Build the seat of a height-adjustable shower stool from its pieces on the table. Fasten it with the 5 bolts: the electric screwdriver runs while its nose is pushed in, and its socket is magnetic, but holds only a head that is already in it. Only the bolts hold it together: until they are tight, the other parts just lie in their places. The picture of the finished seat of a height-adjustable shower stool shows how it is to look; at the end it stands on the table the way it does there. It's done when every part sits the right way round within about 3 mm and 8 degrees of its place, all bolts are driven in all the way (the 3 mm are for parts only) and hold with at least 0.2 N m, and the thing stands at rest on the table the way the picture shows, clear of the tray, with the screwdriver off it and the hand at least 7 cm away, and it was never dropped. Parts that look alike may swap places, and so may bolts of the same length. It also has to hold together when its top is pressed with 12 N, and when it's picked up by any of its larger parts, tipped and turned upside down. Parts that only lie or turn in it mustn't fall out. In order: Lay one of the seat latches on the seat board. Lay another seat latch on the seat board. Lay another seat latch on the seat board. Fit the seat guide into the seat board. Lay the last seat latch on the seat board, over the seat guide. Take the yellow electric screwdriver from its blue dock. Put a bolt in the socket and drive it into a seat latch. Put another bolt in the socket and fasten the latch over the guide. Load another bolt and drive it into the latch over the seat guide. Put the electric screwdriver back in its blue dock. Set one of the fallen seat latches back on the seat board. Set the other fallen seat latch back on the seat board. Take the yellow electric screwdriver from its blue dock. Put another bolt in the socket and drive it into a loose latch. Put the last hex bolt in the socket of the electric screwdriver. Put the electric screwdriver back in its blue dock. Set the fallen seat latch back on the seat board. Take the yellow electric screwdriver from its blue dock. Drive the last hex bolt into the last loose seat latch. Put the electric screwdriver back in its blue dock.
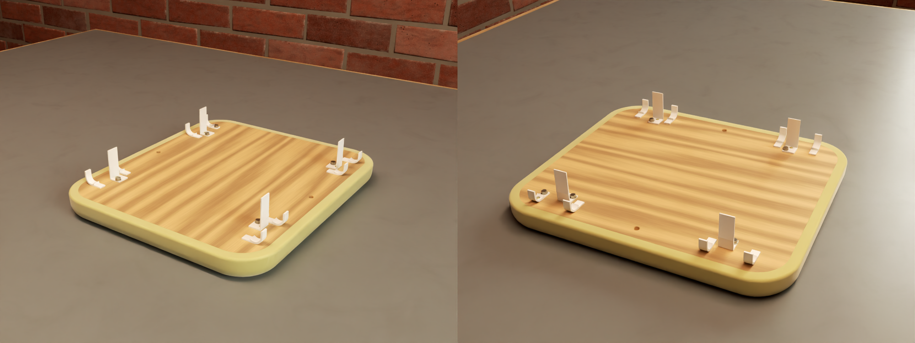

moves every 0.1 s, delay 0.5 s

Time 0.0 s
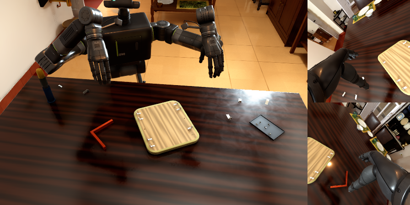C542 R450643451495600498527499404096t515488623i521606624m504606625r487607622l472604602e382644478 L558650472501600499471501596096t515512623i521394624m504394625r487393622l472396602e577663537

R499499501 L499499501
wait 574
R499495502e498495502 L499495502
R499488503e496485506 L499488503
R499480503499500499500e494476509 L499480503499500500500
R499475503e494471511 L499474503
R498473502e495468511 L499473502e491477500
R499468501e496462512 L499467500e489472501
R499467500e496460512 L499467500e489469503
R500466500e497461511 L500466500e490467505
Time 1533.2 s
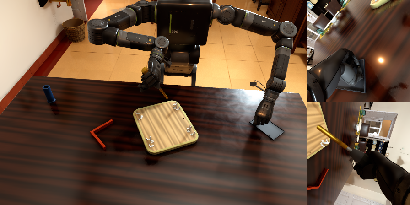C542 R485668456424551459544494411000t516552619i525551626m505539619r490538573l478536570e433627511 L635734464498600496554504584001t518465607i518441608m507456574r490460566l479461560e673648547

L498499498
L498498498500499500500
L499498499500497500500
L499498499500494500500
L499499499500492500500
L498499500500491500500
L498499500500490500500
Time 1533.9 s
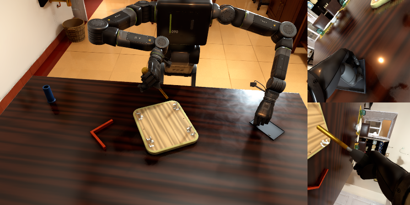C542 R485668456424551459544494411000t516552619i525551626m505539619r490538573l478536570e433627511 L635734463498600496554504584001t518465607i518441608m507456574r490460566l479461560e673648546

L499499500499489500500e500498500
L499499500499489500500
L499498499500490500500
L498499500500490500500
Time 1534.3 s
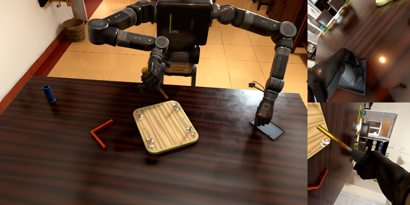C542 R485668456424551459544494411000t516552619i525551626m505539619r490538573l478536570e433627511 L635734462498600496546504589001t518465607i518441608m507456574r490460566l479461560e673648546

L499499499500490500500
L500499499500489500500
L499499499500489500500
L499498500500490500500
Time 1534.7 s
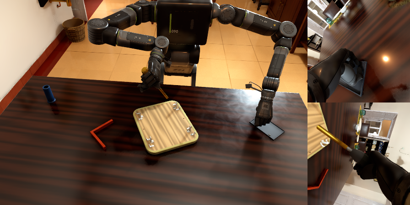C542 R485668456424551459544494411000t516552619i525551626m505539619r490538573l478536570e433626511 L635734462499600496532505595001t518465607i518441608m507456574r490460566l479461560e673648546

L499499500500490500500
L500498499500490499500
L500499500500490499500
L500498499500490500500
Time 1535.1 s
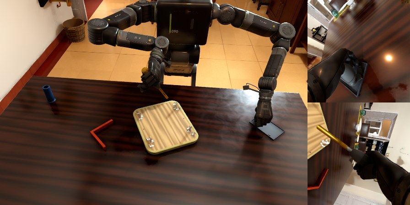C542 R485668456424551459544494411000t516552619i525551626m505539619r490538573l478536570e433626511 L635734461499600496517504599001t518465607i518441608m507456574r490460566l479461560e672650547

L499499500500490500500
L499498499500490500500
L499499500500489500500
L499499500500490500500
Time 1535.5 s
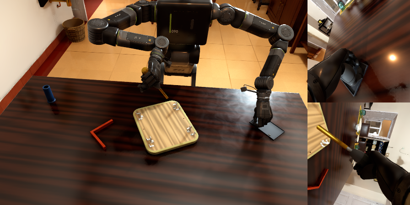C542 R485668456424551459544494411000t516552619i525551626m505539619r490538573l478536570e433626511 L635734461500600496502504600001t518465607i518441608m507456574r490460566l479461560e672653548

L500499500500490499500
L500499499500490499500
L500499499500490500500
L500498499500490500500
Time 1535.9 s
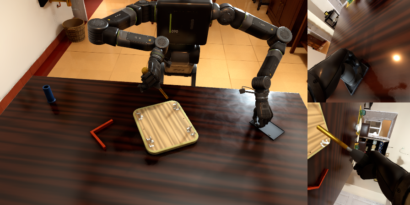C542 R485668456424551459544494411000t516552619i525551626m505539619r490538573l478536570e433626511 L635734461501600496487504599001t518465607i518441608m507456574r490460566l479461560e671656548

L500498500500492500500
L500498500500494499500
hold
L499499501500499500500
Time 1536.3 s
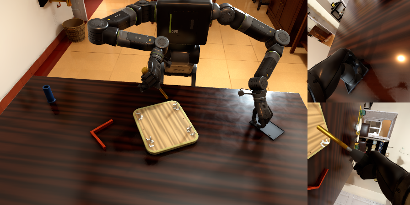C542 R485668456424551459544494411000t516552619i525551626m505539619r490538573l478536570e433626511 L635734460501600496472504596001t518465607i518441608m507456574r490460566l479461560e669660547

L499495501
L500490501
L504487503
L510488507
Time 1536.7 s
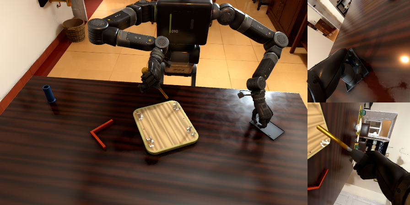C542 R485668456424551459544494411000t516552619i525551626m505539619r490538573l478536570e433626511 L635734460502600497462504592001t518465607i518441608m507456574r490460566l479461560e668663547

L513491509
L513494509
L508496506
hold
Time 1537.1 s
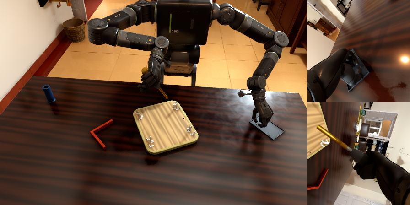C542 R485668456424551459544494411000t516552619i525551626m505539619r490538573l478536570e433626511 L636731460502600497462504592001t518465607i518441608m507456574r490460566l479461560e668662547

hold
L499499501
hold
hold
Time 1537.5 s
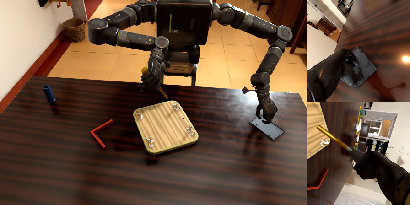C542 R485668456424551459544494411000t516552619i525551626m505539619r490538573l478536570e433626511 L641729463502600497462504592001t518465607i518441608m507456574r490460566l479461560e671655549

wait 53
L500498501499499501500
L500498502499496504500
L500498502498493508500
L500499503498491511500
L501499503498490511500e504490502
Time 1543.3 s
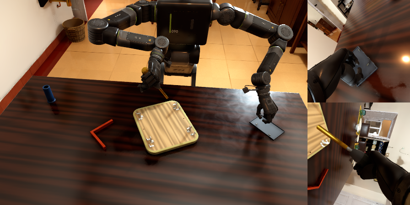C542 R485668456424551459544494411000t516552619i525551626m505539619r490538573l478536570e433626511 L641728463502600497462504592001t518465607i518441608m507456574r490460566l479461560e672654550

L501499503498490511500
L500498502498492510500
L500498502498494508500
L500498502498496505500
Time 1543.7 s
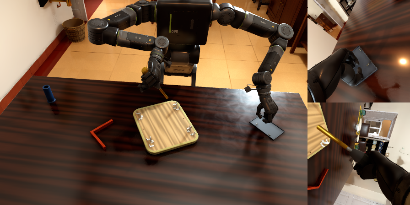C542 R485668456424551459544494411000t516552619i525551626m505539619r490538573l478536570e433626511 L641728464494600494455502589001t518465607i518441608m507456574r490460566l479461560e672653550

hold
hold
hold
hold
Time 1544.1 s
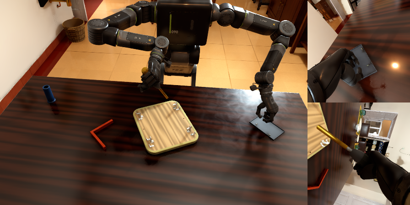C542 R485668456424551459544494411000t516552619i525551626m505539619r490538573l478536570e433627511 L641728465480597490444497583001t518465607i518441608m507456574r490460566l479461560e674649551

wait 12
L495500497
L487503492501501500500
L485506491
L488509493500501500500
L493510496
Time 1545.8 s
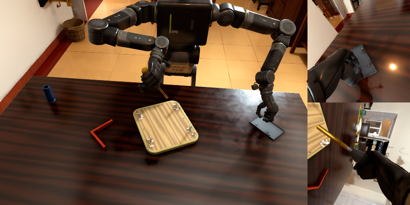C542 R485668456424551459544494411000t516552619i525551626m505539619r490538573l478536570e433627511 L641728465477597488442496581001t518465607i518441608m507456574r490460566l479461560e674648552

L497510499
L498507501
hold
hold
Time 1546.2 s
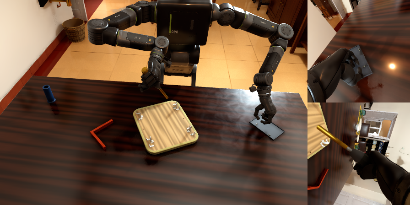C542 R485668456424551459544494411000t516552619i525551626m505539619r490538573l478536570e433627511 L637730462477597490443495582001t518465607i518441608m507456574r490460566l479461560e672654550

hold
hold
hold
hold
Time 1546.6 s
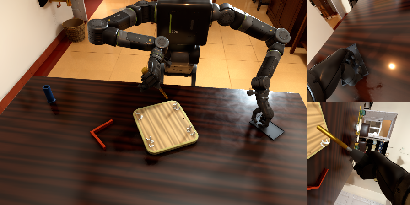C542 R485668456424551459544494411000t516552619i525551626m505539619r490538573l478536570e433627511 L636734461477597489443495582001t518465607i518441608m507456574r490460566l479461560e670659550

hold
L499500500
hold
Li500500501
L499500501
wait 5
Le498507504
Lt500498500i500502501
Lt500496500i500505501
Lt500496500
Li501505500
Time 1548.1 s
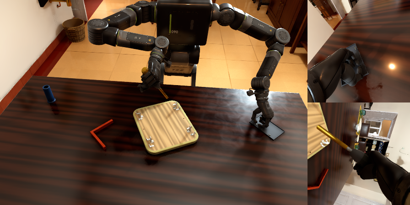C542 R485668456424551459544494411000t516552619i525551626m505539619r490538573l478536570e433627511 L636734461477597489443496582001t518465607i518442608m507456574r490460566l479461560e670659550

Lt500501500i500501500
Lt500499498i500503498m500500499r500500499l500500499
Lt500497498i500503498m500500497r500500497l500500497
hold
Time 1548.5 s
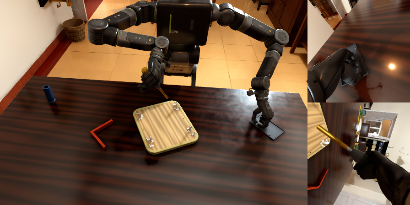C542 R485668456424551459544494411000t516552619i525551626m505539619r490538573l478536570e433627511 L636734461477597489443496582000t518462607i519445608m507456574r490460566l479461560e670661551

Lm500500497r500500497l501500497
Lm500500497r500500497
Lm500500497l501499498
Lm500500497r500499498l500499498
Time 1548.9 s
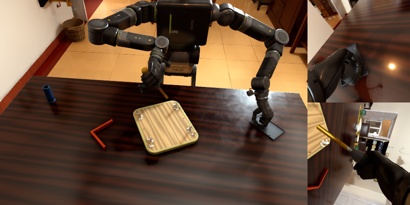C542 R485668456424551459544494411000t516552619i525551626m505539619r490538573l478536570e433627511 L635735461477597489443495582000t518461606i519448607m507456574r490460565l479461559e670661551

Lm500500497
L499497501i500502499r500499498l500499498
L499492501t500497499m500499498
L500489501r500499498
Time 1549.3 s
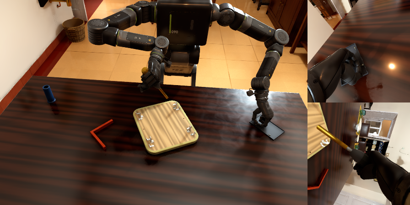C542 R485668456424551459544494411000t516552619i525551626m505539619r490538573l478536570e433627511 L635735461477597489443495582000t518460605i519449607m507456570r490460561l479461556e670661551

L500489500i500503499
L499492500m500500499r500499499l500500499
hold
hold
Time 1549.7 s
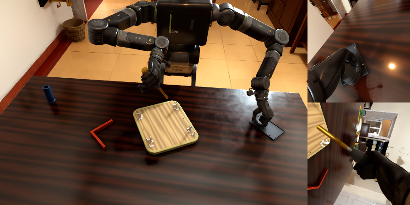C542 R485668456424551459544494411000t516552619i525551626m505539619r490538573l478536570e433627511 L635734461477597489443495582000t518460605i519449607m507456566r490459559l479459553e670661551

hold
hold
hold
hold
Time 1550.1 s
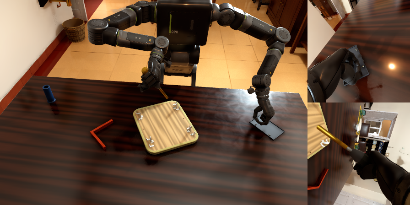C542 R485668456424551459544494411000t516552619i525551626m505539619r490538573l478536570e433627511 L636731461477597489443495582000t517460606i519449607m507455565r490458558l478459552e671658551

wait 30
L501498502
L506495505t500499499i500500499m499500502r500501502l501500502
L511493508t500501500i499496500m500503505r500501506l500501503
L512493509t500505501i499492501m500501505r500501505l501502507
L509493508m500500503l500501505
Lm500500502r500500502l500501504
L501498502t500501500m500500502r500500502
Lm500500502l500500501
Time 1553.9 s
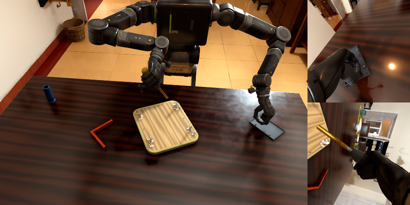C542 R485668456424551459544494411000t516552619i525551626m505539619r490538573l478536570e433627511 L637730462477597489443495582000t517460606i519449607m507455565r490458558l479459552e671656551

Lm500500502r500500502
Lm500500502
hold
Lm499499501
